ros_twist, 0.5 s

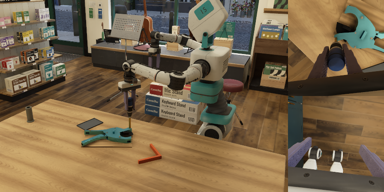R 485 -64 254, 0 0 -100, -1 -100 0, 128. L 370 525 176, -1 0 -100, 50 87 0, 35. Base. Camera -398 1856 868, 42 -83 -37, -89 -46 1

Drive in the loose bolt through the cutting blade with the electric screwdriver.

right_twist: {linear: {x: 0.000, y: 0.000, z: 0.000}, angular: {x: 0.00, y: 0.00, z: 0.00}}
right_gripper: {position: 0.128}
left_twist: {linear: {x: 0.000, y: 0.000, z: -0.002}, angular: {x: 0.00, y: 0.00, z: 0.00}}
left_gripper: {position: 0.025}
cmd_vel: {linear: {x: 0.000, y: 0.000}, angular: {z: 0.000}}
